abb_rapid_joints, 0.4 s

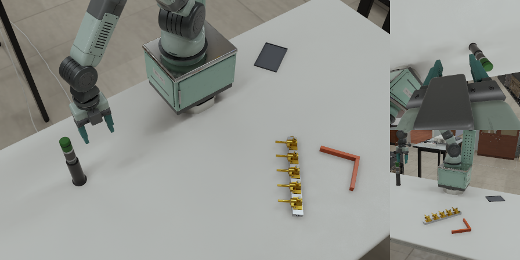R joints 62 25 -11 115 14 41 -78, 158 -430 256, 8 1 -100, -8 -100 -1, 66. Camera 962 -648 1276, -50 35 -79, 57 82 0
MoveAbsJ [61.6,24.6,-11.2,114.7,13.8,41.1,-77.8], vmax, fine, tool0;
g_MoveTo 66.4;

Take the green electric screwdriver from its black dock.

MoveAbsJ [68.1,31.9,-12.7,102.3,10.5,46.4,-85.2], vmax, fine, tool0;
